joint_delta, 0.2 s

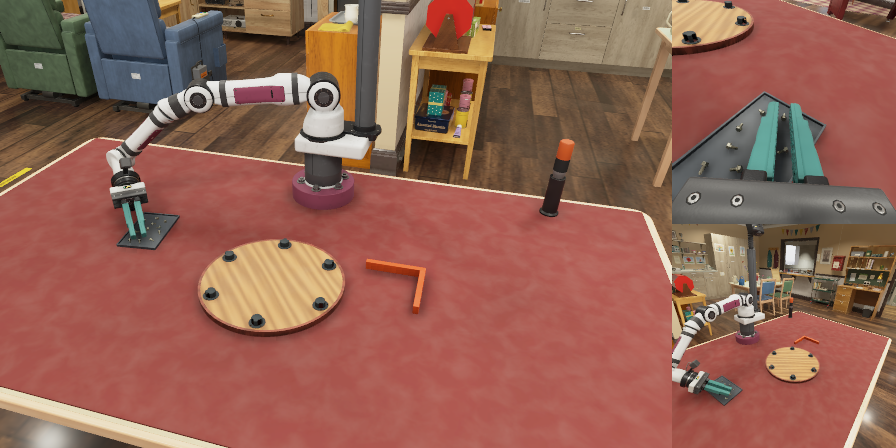R joints 71 86 47 25 109 8, 343 -356 24, 71 59 -38, 64 -77 0, 12. Camera 1225 368 724, -81 -22 -54, -27 96 1

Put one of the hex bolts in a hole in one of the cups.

R500510486498503502500
